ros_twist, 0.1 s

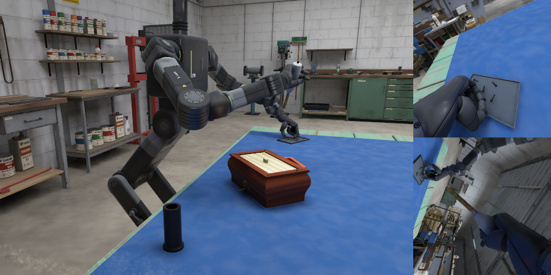R 519 20 327, 81 59 -7, -55 78 30, 0, tips 18 65 116, 20 79 126, 4 43 122, -12 60 120, -28 86 110. L 431 399 -3, 2 -26 -97, -98 -18 3, 0, tips 18 -40 105, 19 -54 106, 7 -45 63, -10 -43 56, -22 -42 51. Base. Camera 597 -1242 401, -35 91 -24, 93 36 -1

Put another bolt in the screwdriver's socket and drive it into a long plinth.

right_twist: {linear: {x: 0.000, y: 0.000, z: 0.000}, angular: {x: 0.00, y: 0.00, z: 0.00}}
right_gripper: {position: 0.000}
right_thumb: {thumb_x: 0.000, thumb_y: 0.000, thumb_z: 0.000}
right_index: {index_x: 0.000, index_y: 0.000, index_z: 0.000}
right_middle: {middle_x: 0.000, middle_y: 0.000, middle_z: 0.000}
right_ring: {ring_x: 0.000, ring_y: 0.000, ring_z: 0.000}
right_little: {little_x: 0.000, little_y: 0.000, little_z: 0.000}
left_twist: {linear: {x: 0.002, y: 0.001, z: 0.028}, angular: {x: 0.00, y: 0.00, z: 0.00}}
left_gripper: {position: 0.000}
left_thumb: {thumb_x: 0.020, thumb_y: -0.060, thumb_z: -0.040}
left_index: {index_x: 0.020, index_y: 0.060, index_z: -0.040}
left_middle: {middle_x: 0.000, middle_y: 0.000, middle_z: 0.000}
left_ring: {ring_x: 0.000, ring_y: 0.000, ring_z: 0.000}
left_little: {little_x: 0.000, little_y: 0.000, little_z: 0.000}
cmd_vel: {linear: {x: 0.000, y: 0.000}, angular: {z: 0.00}}
